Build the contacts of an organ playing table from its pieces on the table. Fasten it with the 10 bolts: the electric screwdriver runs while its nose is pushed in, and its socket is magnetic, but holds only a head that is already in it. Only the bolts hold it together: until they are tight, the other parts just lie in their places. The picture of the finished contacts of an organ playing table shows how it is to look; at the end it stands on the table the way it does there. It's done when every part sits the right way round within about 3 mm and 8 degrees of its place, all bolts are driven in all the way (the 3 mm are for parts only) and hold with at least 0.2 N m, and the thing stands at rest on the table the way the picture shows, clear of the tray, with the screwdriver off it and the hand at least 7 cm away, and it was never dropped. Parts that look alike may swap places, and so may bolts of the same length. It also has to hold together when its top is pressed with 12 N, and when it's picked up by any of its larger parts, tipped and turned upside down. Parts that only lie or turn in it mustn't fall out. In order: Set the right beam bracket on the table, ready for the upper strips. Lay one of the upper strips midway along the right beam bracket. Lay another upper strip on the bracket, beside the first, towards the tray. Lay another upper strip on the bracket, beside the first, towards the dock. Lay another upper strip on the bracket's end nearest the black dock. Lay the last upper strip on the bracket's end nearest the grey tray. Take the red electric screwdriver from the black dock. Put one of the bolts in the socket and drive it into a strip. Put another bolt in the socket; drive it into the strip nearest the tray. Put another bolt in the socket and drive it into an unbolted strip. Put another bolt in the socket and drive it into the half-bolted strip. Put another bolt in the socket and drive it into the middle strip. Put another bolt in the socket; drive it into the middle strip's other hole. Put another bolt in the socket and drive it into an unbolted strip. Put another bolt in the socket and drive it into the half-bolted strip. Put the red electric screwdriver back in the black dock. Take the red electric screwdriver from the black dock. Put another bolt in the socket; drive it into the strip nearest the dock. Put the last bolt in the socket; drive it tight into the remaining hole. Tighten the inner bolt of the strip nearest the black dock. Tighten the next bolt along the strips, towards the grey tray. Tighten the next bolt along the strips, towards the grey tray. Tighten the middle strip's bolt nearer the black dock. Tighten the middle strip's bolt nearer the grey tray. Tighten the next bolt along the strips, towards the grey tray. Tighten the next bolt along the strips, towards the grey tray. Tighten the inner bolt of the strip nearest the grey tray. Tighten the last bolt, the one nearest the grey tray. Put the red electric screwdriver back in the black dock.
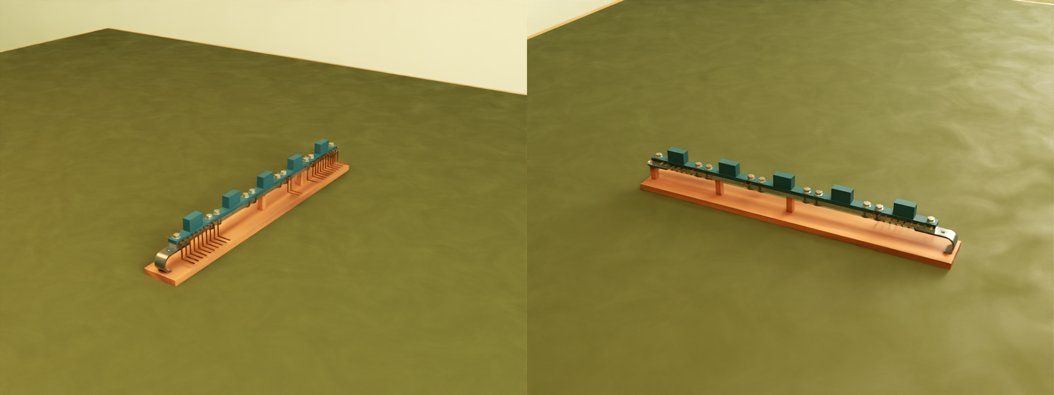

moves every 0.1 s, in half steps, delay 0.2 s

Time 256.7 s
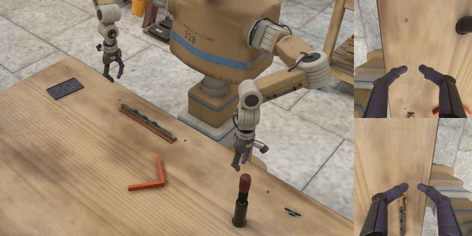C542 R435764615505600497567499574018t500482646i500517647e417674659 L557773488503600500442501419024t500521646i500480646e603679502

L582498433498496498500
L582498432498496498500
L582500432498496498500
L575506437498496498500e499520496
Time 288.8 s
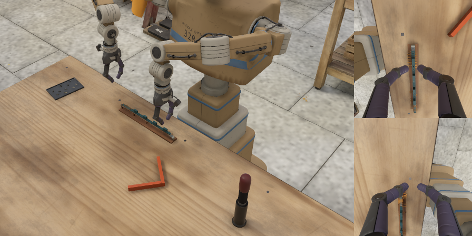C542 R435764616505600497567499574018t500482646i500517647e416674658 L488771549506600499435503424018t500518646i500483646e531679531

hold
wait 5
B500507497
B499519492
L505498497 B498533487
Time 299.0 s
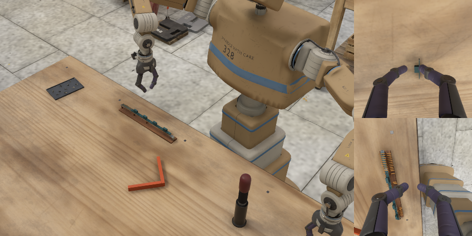C542 R472763596505600497577499564018t500482646i500517647e459674642 L607787421502600502568501427024t500521646i500480647e634692460

L504506499
L507504496
L509504496
L511504494
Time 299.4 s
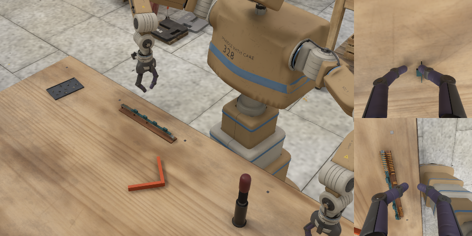C542 R472763596505600497577499564018t500482646i500517647e459674642 L607789421501600502568501427022t500519645i500480647e635693461

L512506491t500504502
L516504486t500504502
L515498483t500501500
L504494483
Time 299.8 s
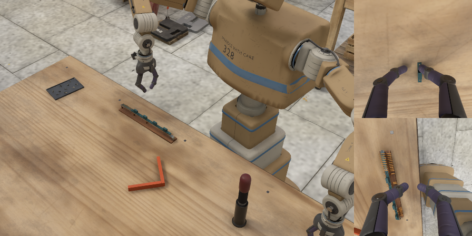C542 R472764596505600497577499564018t500482646i500517647e459674641 L609791419502600503568501427024t500521646i500480647e634694460

L492496483500500500500t500499500
L486496484
L487498488
L491498496
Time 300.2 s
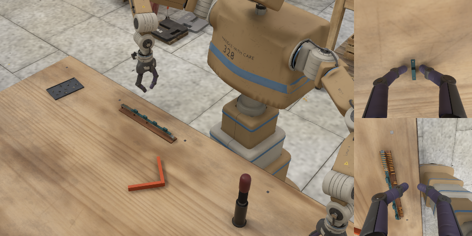C542 R472763596505600497577499564018t500482646i500517647e459674642 L609791415501600503568502427024t500521646i500480647e630695460

L496496501
hold
hold
hold
hold
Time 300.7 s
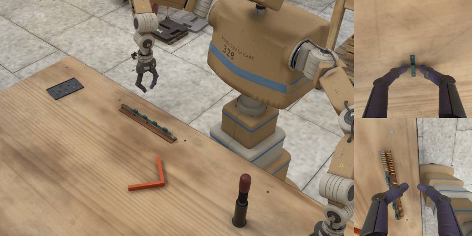C542 R472763596505600497577499564018t500482646i500517647e459674642 L607791414501600503568501427024t500521646i500480647e626696459

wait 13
Lt500494500i500505500
hold
Lt500494500i500505500
Lt500494500i500505500
Lt500494500i500505500
Lt500494500i500505500
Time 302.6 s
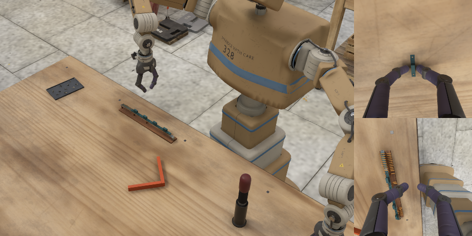C542 R472763596505600497577499564018t500482646i500517647e459674642 L608791414501600503568501427014t500515646i500484647e626696459

Lt500494500i500505500
Lt500497498i500504498
Lt500495497i500509496
Lt500492495i500514493
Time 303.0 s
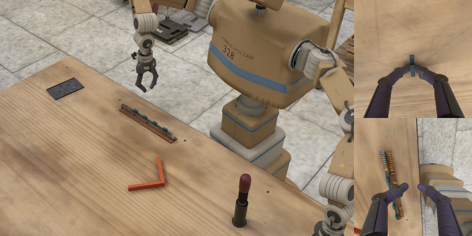C542 R472763596505600497577499564018t500482646i500517647e459674642 L608791414501600503568501427005t500509647i500488647e626696459

Lt500491496i500513494
Lt500491496
hold
hold
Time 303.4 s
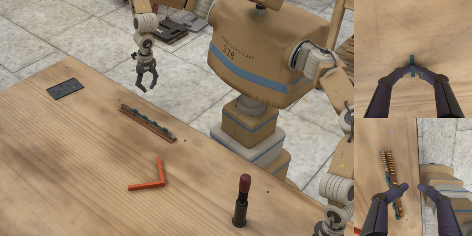C542 R472763596505600497577499564018t500482646i500517647e459674642 L607791414501600503568501427003t500509646i500489646e626696459

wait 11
Lt500494498i500508497
Lt500499499i500502499
Lt500502500i500498500
Lt500504500i500497500
Lt500508500i500494500
Lt500510500i500491500
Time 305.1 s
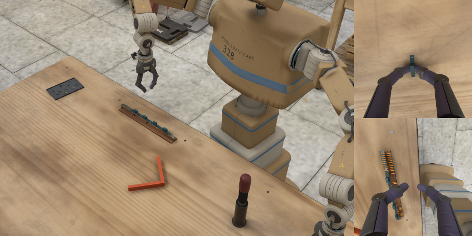C542 R472763596505600497577499564018t500482646i500517647e459674642 L608791414501600503568501427006t500510646i500488646e626696459

Lt500507500i500494500
hold
hold
hold
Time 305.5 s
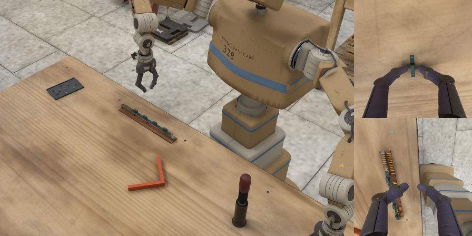C542 R472763596505600497577499564018t500482646i500517647e459674642 L608791414501600503568501427023t500520646i500481646e626696459

hold
L501490504
L501482504
L500468502
L500462502
L501468504
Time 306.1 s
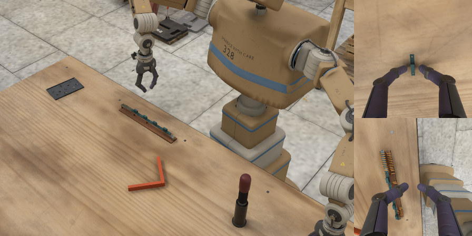C542 R472763596505600497577499564018t500482646i500517647e459674642 L608789414501600503568501427024t500520646i500480646e626695459

L501478504
hold
L499494504
hold
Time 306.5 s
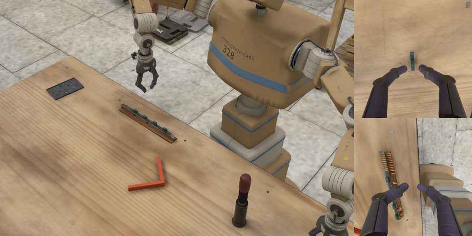C542 R472763596505600497577499564018t500482646i500517647e459674642 L608784413501600503568501427024t500520646i500480646e628692459

L501494504
hold
hold
hold
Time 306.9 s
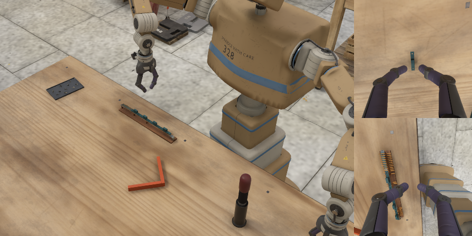C542 R472763596505600497577499564018t500482646i500517647e459674642 L608783414501600503568501427024t500520646i500480646e627692459

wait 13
L501498504
L501502504
L501506504
L501512504500498500500
L501518506
L501520506
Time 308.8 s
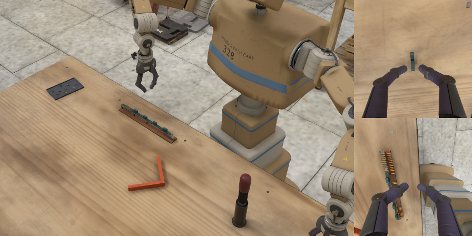C542 R472763596505600497577499564018t500482646i500517647e459674642 L608784414501600503568501427024t500520646i500480646e627692459

L501518506
L499512504
L499508504
hold
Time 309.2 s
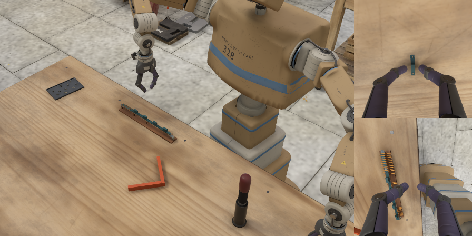C542 R472763596505600497577499564018t500482646i500517647e459674642 L608789414501600503569501427024t500520646i500480646e627695459

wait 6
Lt500499500i500501500
Lt500495500i500504500
hold
Lt500495500i500504500
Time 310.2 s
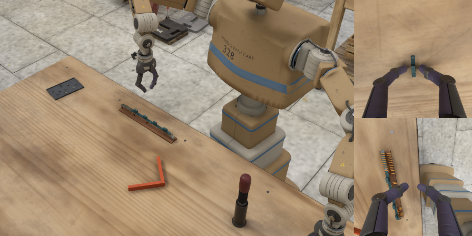C542 R472763596505600497577499564018t500482646i500517647e459674642 L608791414501600503569501427024t500520646i500480646e627696459

Lt500495500i500504500
Lt500495500i500504500
Lt500495500i500504500
Lt500495500i500505500
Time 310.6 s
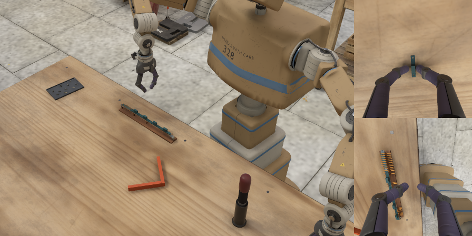C542 R472763596505600497577499564018t500482646i500517647e459674642 L608791414501600503569501427013t500514646i500485646e627696459

Lt500495500i500505500
Lt500498499i500503499
Lt500495497i500507497
Lt500492495i500512494
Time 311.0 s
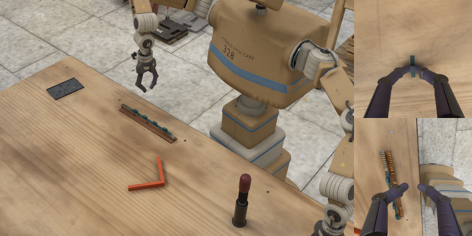C542 R472763596505600497577499564018t500482646i500517647e459674642 L608791414501600503569501427005t500509647i500488647e627695459

hold
Lt500491496i500512495
hold
hold
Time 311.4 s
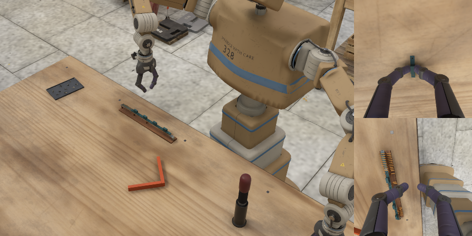C542 R472763596505600497577499564018t500482646i500517647e459674642 L608791414501600503569501427003t500509646i500489646e627696459

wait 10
Li500512495
hold
hold
hold
hold
hold
hold
L501494504
L501486504
L501474504
L501454504
L497440507
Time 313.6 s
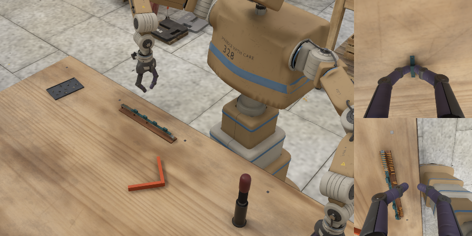C542 R472763596505600497577499564018t500482646i500517647e459674642 L608789414501600503569501427003t500509646i500489646e627695459

L489444523500506500500
L476454542502512500500
L465470565502520500500
L454484581502526498500
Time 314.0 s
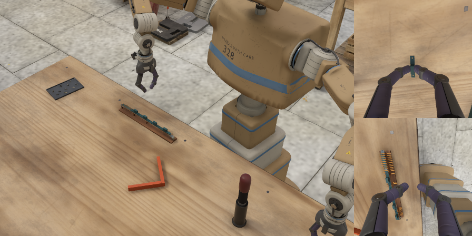C542 R472763596505600497577499564018t500482646i500517647e459674642 L606779417501600503566501425003t500509646i500489646e630690460

L448494593502530498500
L444494594504532499500
L442494594504532501500
L442494594504530501500
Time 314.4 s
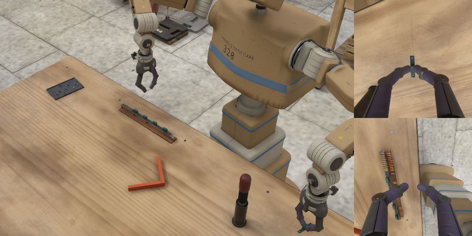C542 R472763596505600497577499564018t500482646i500517647e459674642 L596776433503600503551501414003t500509646i500489646e636688461

L444496592504530499500e464482495
L446496591504530499500e452472496
L446494591504530499500
L444494592504530501500
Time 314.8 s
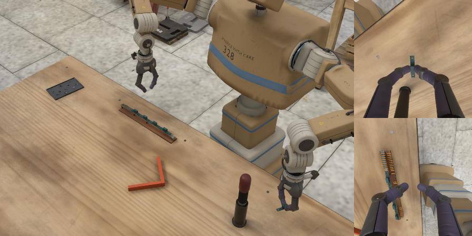C542 R472764596505600497577499564018t500482646i500517647e459674642 L585776451504600503531502405003t500509646i500489646e632687461

L439498587504530501500
L433496578504530501500
L425494571504530499500
L420494568504530499500
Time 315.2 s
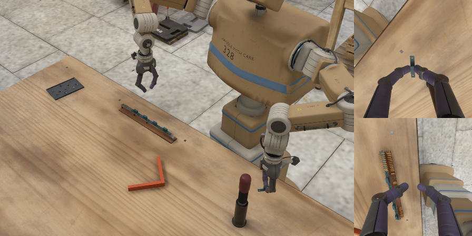C542 R472764596505600497577499564018t500482646i500517647e459674642 L572775469505600504510503401003t500509646i500489646e620683460

L418494565504530501500e402488521
L419496562502530502500
L416496565502532502500
L418498565502532502500
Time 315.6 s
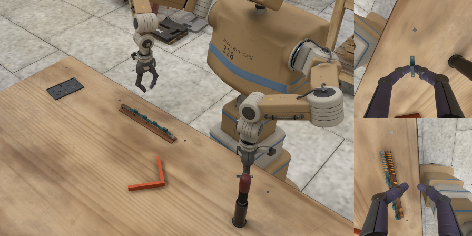C542 R472763596505600497577499564018t500482646i500517647e459674641 L555774482506600505488505401003t500509646i500489646e600681462

L416494565503532503500
L418494565502530502500
L419494562502528502500t500492497
L420494564502528502500e423496570
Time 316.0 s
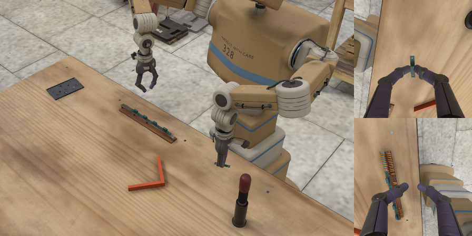C542 R472764596505600497577499564018t500482646i500517647e459673641 L537774495507600505465507407003t500508646i500489646e581681471

L424494563502526502500
L432494557503520503500
L452496543501512504500
L469498529
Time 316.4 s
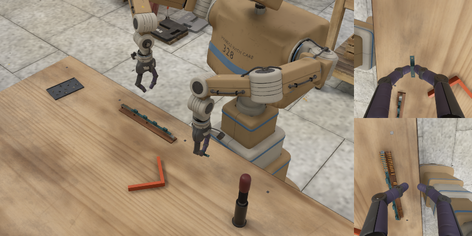C542 R472764597505600497577499564018t500482646i500517647e459674641 L520773508509600505448509415003t500508646i500489646e564680485

L489498515
L499498504
hold
hold
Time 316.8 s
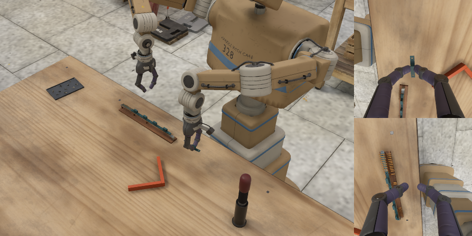C542 R472764597505600496577499564018t500482646i500517647e459673641 L514773514508600505445508417003t500508646i500489646e558681493

hold
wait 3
B500499500
B502492498
B504481496
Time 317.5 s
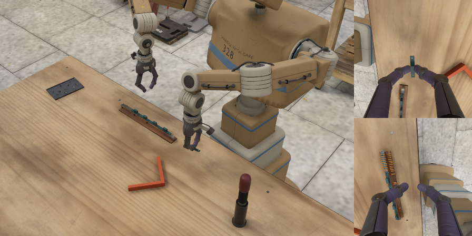C542 R472764597505600496577499564018t500482646i500517647e459674641 L514773514507600505445508417003t500508646i500489646e558681493

B506470494
B508460491
B509451489
B511443487
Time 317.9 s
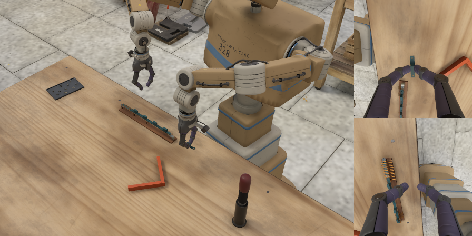C542 R467763602504600497577499563018t500482646i500517647e454674647 L508773518507600505444508418003t500508646i500489646e551681498

B512437486
B512435486
B513431485
B513433485
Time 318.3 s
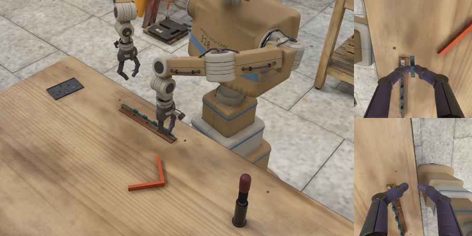C542 R449764621505600496580499561018t500482646i500517647e439674666 L488773536507600505441508420003t500508646i500489646e530681514

B512434486
B511440487
B510448488
B509455490
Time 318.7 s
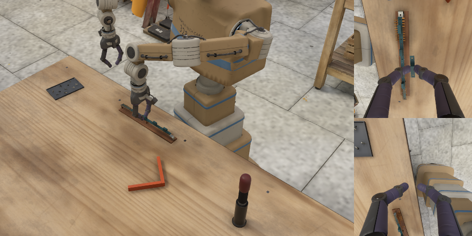C542 R428764645505600496582499557018t500482646i500517647e420674691 L463773559508600504438508422003t500508646i500489646e505681535

B507466493
B504477495
B502488497
hold
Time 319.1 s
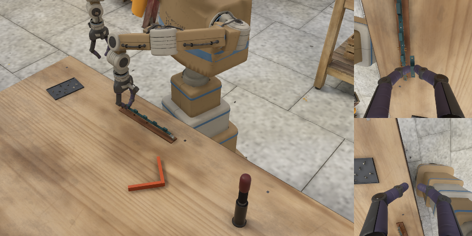C542 R415764662504600496584499555018t500482646i500517647e408673707 L448773575508600504435508424003t500508646i500489646e489681549

hold
hold
hold
hold
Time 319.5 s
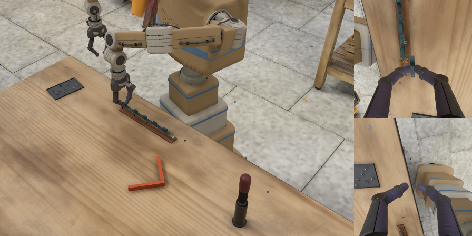C542 R414763664504600496584499554018t500482646i500517647e406673710 L445773577508600504435508424003t500508646i500489646e487681551

hold
hold
hold
hold
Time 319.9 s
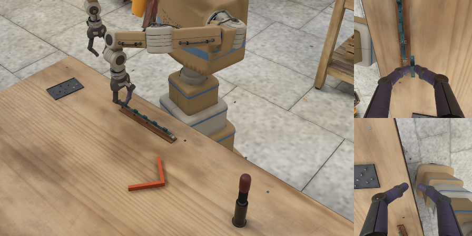C542 R413764665504600496584499554018t500482646i500517647e406674711 L445773577508600504435508424003t500508646i500489646e486681551

hold
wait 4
L503500505
L501504516
L500512529
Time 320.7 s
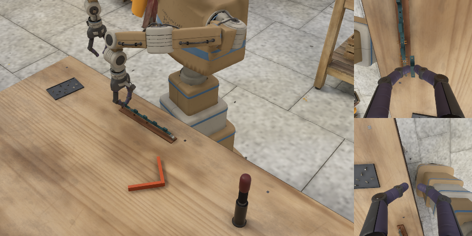C542 R413764665504600496584499554018t500482646i500517647e406674711 L445773577508600504435508424003t500508646i500489646e486681551

L498522539
L500528537500502500500
L500528527
L502524518
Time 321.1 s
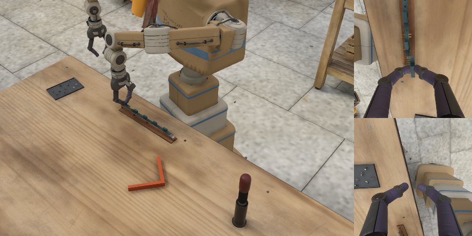C542 R413764665504600496584499554018t500482646i500517647e406674711 L445777584508600504435508424003t500508646i500489646e484683555

L502516510
L503508503
hold
hold
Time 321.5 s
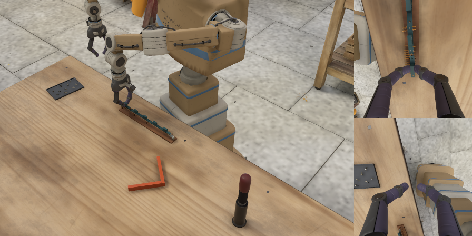C542 R413764665504600496584499554018t500482646i500517647e406674710 L444782587508600504435508425003t500508646i500489646e482687559

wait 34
L506500501500500502500
L509502502499502504500
L508502500
L506502499
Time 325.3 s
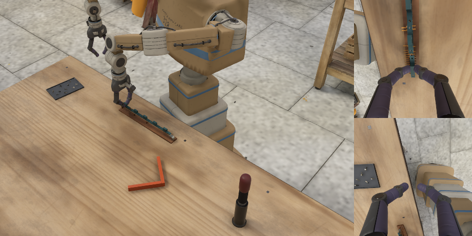C542 R413764665504600496584499554018t500482646i500517647e406674711 L444782587508600504434508425003t500508646i500489646e482688558

L504502499
L504502499
L504502499
hold
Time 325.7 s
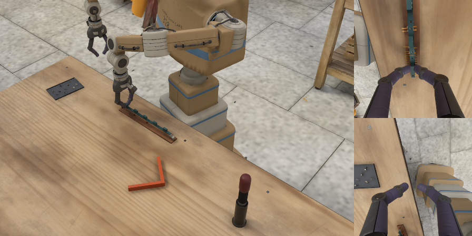C542 R413764665504600496584499554018t500482646i500517647e406674711 L445783587506600503434507425003t500508646i500489646e483688557

L504498499
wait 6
L504496499
hold
hold
L504496499
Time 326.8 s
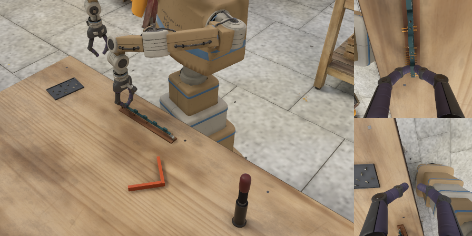C542 R413764665504600496584499554018t500482646i500517647e406674710 L445784587506600503434507425003t500508646i500489646e483688557

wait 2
L504498499
hold
L504500499
hold
L504498499t500491496
hold
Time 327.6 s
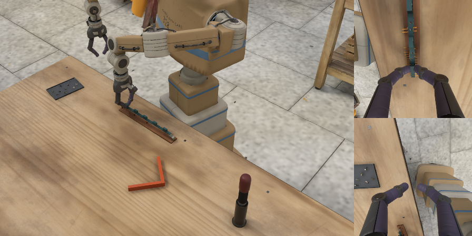C542 R413764665504600496584499554018t500482646i500517647e406674711 L445784587506600503434507425003t500508646i500489646e483688557

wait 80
Lt500492497i500511496
Lt500497498i500505498
Lt500501500i500499500
Lt500503500i500498500
Lt500504500i500496500
